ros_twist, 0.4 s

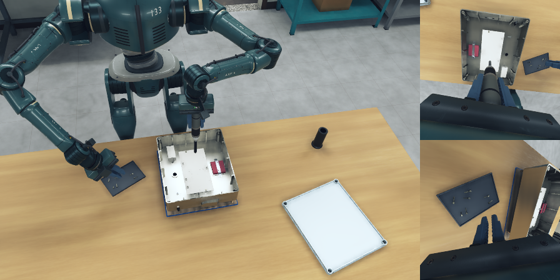R 452 -143 846, -8 54 -84, -32 78 53, 9. L 433 144 1051, 1 0 -100, -11 -99 0, 30. Base. Camera 1213 -8 1978, -60 16 -79, 20 98 4

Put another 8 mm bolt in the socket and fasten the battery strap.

right_twist: {linear: {x: -0.006, y: -0.041, z: -0.035}, angular: {x: -0.97, y: 0.77, z: -0.69}}
right_gripper: {position: 0.010}
left_twist: {linear: {x: -0.027, y: 0.179, z: -0.039}, angular: {x: 0.00, y: 0.01, z: -0.87}}
left_gripper: {position: 0.000}
cmd_vel: {linear: {x: 0.000, y: 0.000}, angular: {z: 0.000}}
